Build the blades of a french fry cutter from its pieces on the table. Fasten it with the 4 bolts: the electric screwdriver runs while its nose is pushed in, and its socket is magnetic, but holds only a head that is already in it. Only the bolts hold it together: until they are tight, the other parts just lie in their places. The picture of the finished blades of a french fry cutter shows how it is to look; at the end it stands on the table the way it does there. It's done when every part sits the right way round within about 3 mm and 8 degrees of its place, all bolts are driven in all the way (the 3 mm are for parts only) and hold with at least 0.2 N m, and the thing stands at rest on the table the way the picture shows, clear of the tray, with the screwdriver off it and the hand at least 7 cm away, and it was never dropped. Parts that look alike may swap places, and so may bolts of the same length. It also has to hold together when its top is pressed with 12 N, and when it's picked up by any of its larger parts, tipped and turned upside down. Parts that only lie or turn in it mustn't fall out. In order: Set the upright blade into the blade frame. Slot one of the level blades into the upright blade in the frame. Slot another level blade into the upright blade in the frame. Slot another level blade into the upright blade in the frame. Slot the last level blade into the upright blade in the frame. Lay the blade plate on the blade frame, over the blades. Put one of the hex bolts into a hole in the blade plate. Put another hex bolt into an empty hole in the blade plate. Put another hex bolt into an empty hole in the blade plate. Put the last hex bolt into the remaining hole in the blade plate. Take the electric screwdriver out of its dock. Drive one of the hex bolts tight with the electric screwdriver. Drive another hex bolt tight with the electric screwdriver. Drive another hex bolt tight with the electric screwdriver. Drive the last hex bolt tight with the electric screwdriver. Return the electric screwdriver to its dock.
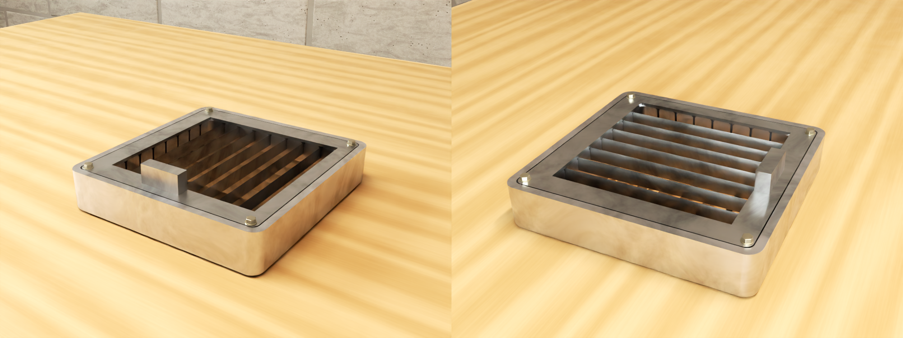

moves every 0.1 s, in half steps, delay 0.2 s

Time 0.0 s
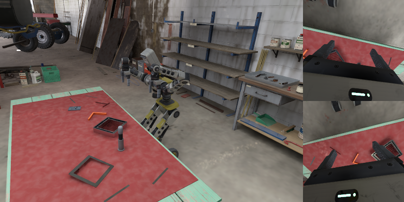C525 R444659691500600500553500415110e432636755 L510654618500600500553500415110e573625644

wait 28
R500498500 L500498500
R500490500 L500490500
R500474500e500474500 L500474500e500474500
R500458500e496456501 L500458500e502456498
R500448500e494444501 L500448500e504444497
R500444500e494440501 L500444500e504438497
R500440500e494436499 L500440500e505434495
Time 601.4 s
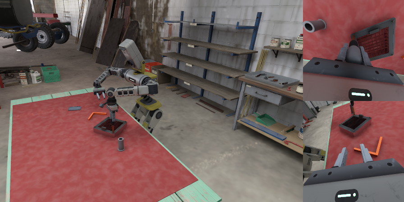C525 R388694683541540418410500456040e389657795 L433690574500600500447500585034e504628579

hold
L500516500
hold
L500516500
hold
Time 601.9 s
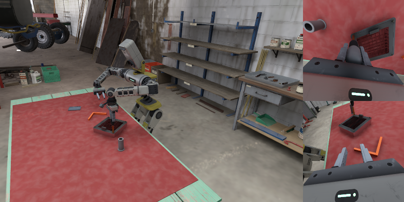C525 R388694683541540418410500456040e389657795 L433690574500600500447500585034e504628579

hold
hold
hold
L502516500
hold
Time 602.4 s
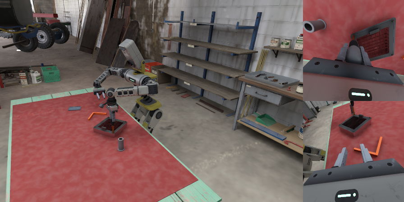C525 R388694683541540418410500456040e389657795 L433690574500600500447500585033e504628579

hold
hold
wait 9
Le499648482
hold
L505516495504496501500
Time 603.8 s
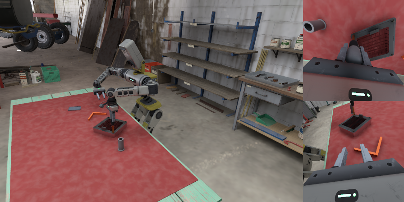C525 R388694683541540418410500456040e389657795 L433690574500600500447500585034e505628579

hold
hold
hold
hold
R500500498
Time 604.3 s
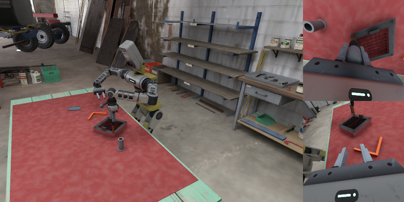C525 R388694683541540418410500456040e389658795 L433690574499600500447500585034e504646577

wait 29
L502510500
L502494500
L500474500
L500458502
L496450513
